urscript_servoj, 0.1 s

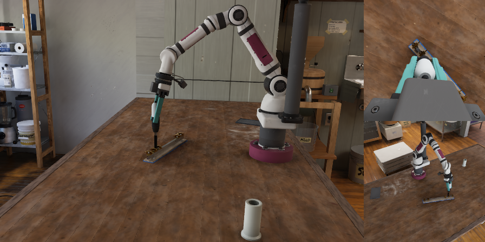R joints -8 29 99 -4 46 -34, 460 85 154, 21 12 -97, 40 -92 -3, 30. Camera 251 1308 470, 8 -96 -25, -100 -9 2
servoj([-0.1354, 0.5070, 1.7219, -0.0630, 0.7975, -0.5856])
rq_move(161)

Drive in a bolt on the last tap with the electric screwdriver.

servoj([-0.1374, 0.5004, 1.7124, -0.0726, 0.8159, -0.5839])
rq_move(191)
